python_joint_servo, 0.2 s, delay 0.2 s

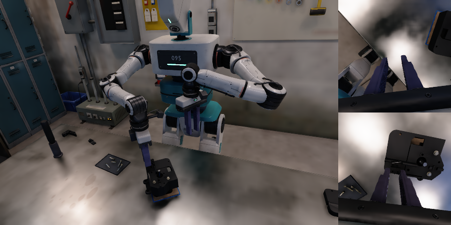R joints 77 5 -78 67 -106 95 107, 520 0 112, -1 0 -100, 74 67 0, 22. L joints 72 39 -67 127 -94 107 -35, 341 138 178, 1 0 -100, 87 -49 1, 31. Torso joints 354. Base. Camera 1071 412 703, -78 -40 -48, -41 91 -9
right.servo_j([1.339, 0.089, -1.356, 1.166, -1.854, 1.657, 1.871])
right.gripper.move(0.022)
left.servo_j([1.258, 0.685, -1.168, 2.217, -1.649, 1.873, -0.611])
left.gripper.move(0.031)
torso.move(0.354)
base.move(0.000, 0.000, 0.000)

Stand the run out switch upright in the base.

right.servo_j([1.333, 0.096, -1.356, 1.184, -1.856, 1.657, 1.908])
right.gripper.move(0.016)
